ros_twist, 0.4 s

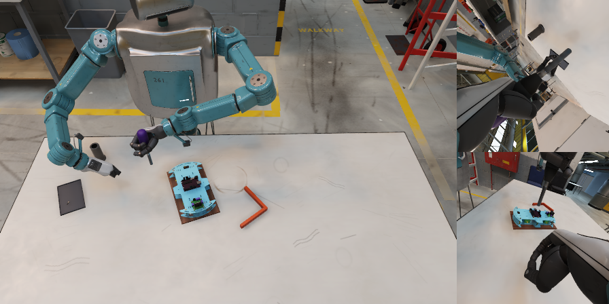R 454 -225 98, -37 6 -93, 35 93 -8, 0, tips 18 41 106, 19 53 107, 7 45 63. L 513 -89 277, 86 -48 -16, 51 85 14, 0, tips 36 -63 103, 20 -35 71, 6 -34 70. Base. Camera 1229 234 1148, -64 0 -77, 1 100 -1

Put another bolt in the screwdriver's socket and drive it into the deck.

right_twist: {linear: {x: -0.005, y: 0.036, z: 0.007}, angular: {x: 0.21, y: -0.36, z: 0.25}}
right_gripper: {position: 0.000}
right_thumb: {thumb_x: 0.000, thumb_y: 0.000, thumb_z: 0.000}
right_index: {index_x: 0.000, index_y: 0.000, index_z: 0.000}
right_middle: {middle_x: 0.000, middle_y: 0.000, middle_z: 0.000}
left_twist: {linear: {x: 0.000, y: 0.000, z: 0.000}, angular: {x: 0.00, y: 0.00, z: 0.00}}
left_gripper: {position: 0.000}
left_thumb: {thumb_x: 0.000, thumb_y: 0.000, thumb_z: 0.000}
left_index: {index_x: 0.000, index_y: 0.000, index_z: 0.000}
left_middle: {middle_x: 0.000, middle_y: 0.000, middle_z: 0.000}
cmd_vel: {linear: {x: 0.000, y: 0.000}, angular: {z: 0.000}}
